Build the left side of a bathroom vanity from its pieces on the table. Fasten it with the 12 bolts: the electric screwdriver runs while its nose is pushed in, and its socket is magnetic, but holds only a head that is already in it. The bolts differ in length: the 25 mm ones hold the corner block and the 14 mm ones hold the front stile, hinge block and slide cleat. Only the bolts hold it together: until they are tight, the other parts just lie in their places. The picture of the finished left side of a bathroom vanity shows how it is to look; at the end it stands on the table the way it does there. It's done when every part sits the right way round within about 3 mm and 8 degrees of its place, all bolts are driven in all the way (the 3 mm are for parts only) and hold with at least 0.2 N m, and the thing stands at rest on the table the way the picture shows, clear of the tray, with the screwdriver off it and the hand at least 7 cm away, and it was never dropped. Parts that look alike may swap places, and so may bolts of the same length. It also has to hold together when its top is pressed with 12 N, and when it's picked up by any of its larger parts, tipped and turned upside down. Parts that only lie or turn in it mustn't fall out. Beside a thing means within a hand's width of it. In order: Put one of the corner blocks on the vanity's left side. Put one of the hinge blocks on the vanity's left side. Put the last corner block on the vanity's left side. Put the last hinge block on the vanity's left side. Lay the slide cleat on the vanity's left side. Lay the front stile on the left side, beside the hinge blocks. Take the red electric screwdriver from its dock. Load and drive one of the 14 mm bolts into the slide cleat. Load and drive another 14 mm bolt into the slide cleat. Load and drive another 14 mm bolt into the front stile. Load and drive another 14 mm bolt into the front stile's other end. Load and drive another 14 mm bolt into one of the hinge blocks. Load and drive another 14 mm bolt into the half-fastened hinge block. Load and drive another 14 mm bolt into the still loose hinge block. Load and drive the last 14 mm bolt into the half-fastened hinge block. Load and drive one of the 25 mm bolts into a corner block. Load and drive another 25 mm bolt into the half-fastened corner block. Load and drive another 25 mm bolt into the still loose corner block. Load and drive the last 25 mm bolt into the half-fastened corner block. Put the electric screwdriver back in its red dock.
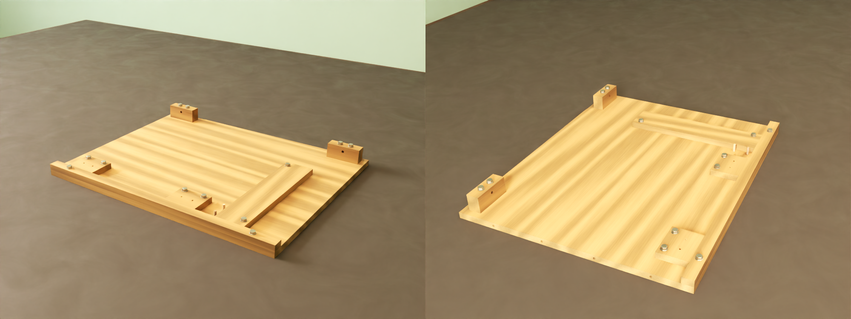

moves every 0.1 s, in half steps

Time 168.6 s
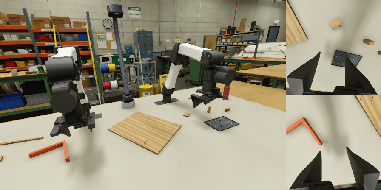C519 R435573357499600504592499539075 L572576414499600502592501538075

hold
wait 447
L500500500500500500487
L510502499
L525506500500498500500
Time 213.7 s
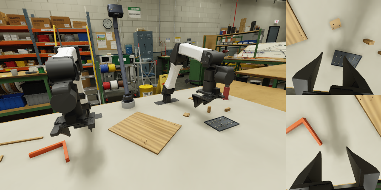C519 R435573357499600504592499539075 L573576414499600502592500538062

L545510502498498501500
L566514509
L587520515498496501500
L600526521498496501500
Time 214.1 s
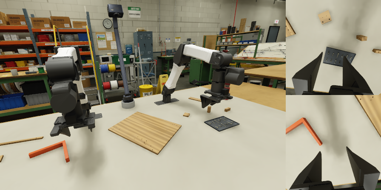C519 R435573357499600504592499539075 L587579416499600501592501540062

L605528530498496501500
L604526535498496501500
L602526540498496501500
L604528545498496501500
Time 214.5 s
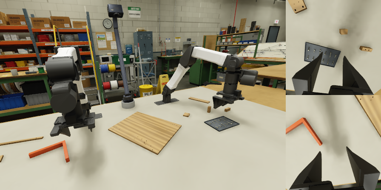C519 R435573357499600504592499539075 L606583423499600501590500543062

L600532553497496503500
L597532558497496503500
L588528561498496501500
L578524558
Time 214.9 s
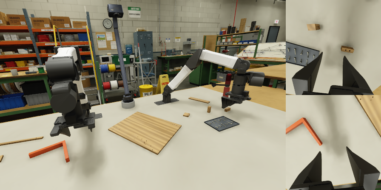C519 R435573357499600504592499539075 L624589435499600500589501545062

L560520547498498501500
L544514536498498501500
L527510525
hold
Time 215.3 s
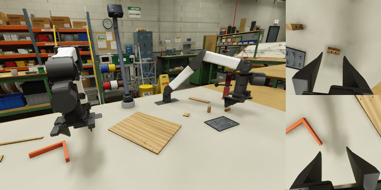C519 R435573357499600504592499539075 L631591441499600500589501546062

hold
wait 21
L501508496
L498512494499502496500
L497522497
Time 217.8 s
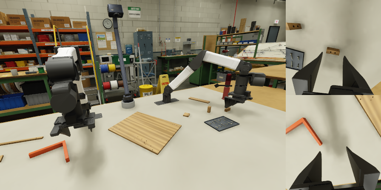C519 R435573357499600504592499539075 L631592441500600499589500546062

L493530498
L497526497
L499518498500500500460
L499510498500500500460
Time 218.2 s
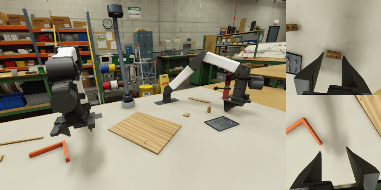C519 R435573357499600504592499539075 L631596441500600499589500546046

L497506499502500499460
L498506501502500499490
L498508501501500502490
L496508501501500502490
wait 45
R492502494500504500485 L497498499
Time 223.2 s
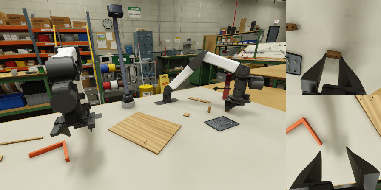C519 R435573357499600504592499539075 L631596441501600499589500545040

R480506485500510500500 L501484496499500498500
R462512475500520500500 L499470490499504498500
R441518461500532500500 L491464480497508499500
R420522455500540500500 L473466463497514499500
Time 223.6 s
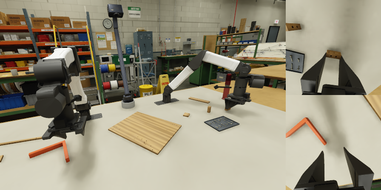C519 R430575354499600504595499530060 L630594440500600500590500544040

R404524454500546500500 L452476444499522498500
R394524460500548500500 L432484430499530498500
R389522463500548500500 L418490424498534501500
R385522471499548498500 L411496429498534501500
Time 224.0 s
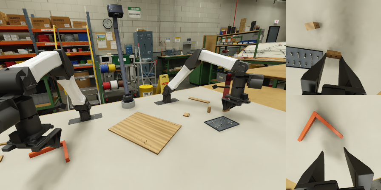C519 R409580345500600504600500497060 L619590427500600498596500527040

R382524476499550498500 L405498430500536500500
R381526485500550500500 L400498434500536500500
R382526495500548500500 L397496437500536500500
R386526504500546500500 L397496444499538498500
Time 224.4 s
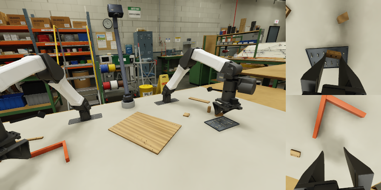C519 R387584342501600503594500465060 L600591414499600499600501504040

R386524511500546500500 L395496451499538498500
R386524517500546500500 L391496458500538500500
R384526526500546500500 L387498466500538500500
R391526532499544498500 L386500473500538500500
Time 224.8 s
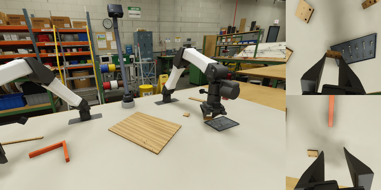C519 R365589345502600502579500439060 L579591405498600499598501479040

R399522532499540498500 L381500479499540498500
R417518528500534500500 L381498485499540498500
R440514522500524500500 L379498492500540500500
R463510516502516499500 L384498501500538500500
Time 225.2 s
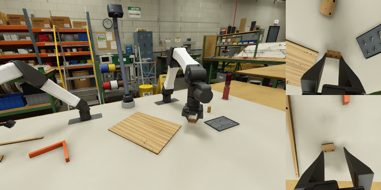C519 R349592351502600501564500423060 L556591401498600499589502455040

R481506506 L395500508500536500500
L415498511499530498500
L441498511497522499500
R500502500 L463498508498514501500
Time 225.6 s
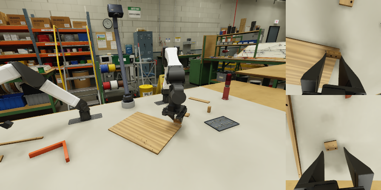C519 R347592352502600502562500421060 L540592403498600500579502438040

L482498504
L494498500
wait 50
R501504502 L502500499
R499508509501500502500 L506506498
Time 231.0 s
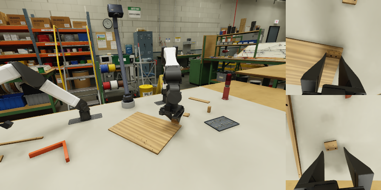C519 R347592352502600502562500421060 L537592403497600500577502436040

R500514513 L508510497
R500520513499500503500 L506512498
R499522509499500503500 L504512499
R497520505
